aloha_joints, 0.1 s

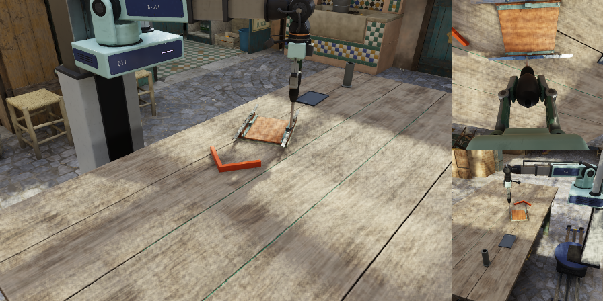R joints -23 92 99 99 0 -92 -1, 657 253 202, 0 0 -100, -41 91 0, 37. Torso joints 680. Base. Camera 1292 -750 610, -60 63 -50, 73 68 0
[-0.397, 1.600, 0.099, 0.099, -0.002, -1.598, -0.023, 0.39, 0.680, 0.000, 0.000, 0.000]

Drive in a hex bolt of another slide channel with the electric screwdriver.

[-0.394, 1.595, 0.100, 0.100, 0.004, -1.603, -0.025, 0.00, 0.680, 0.000, 0.000, 0.000]
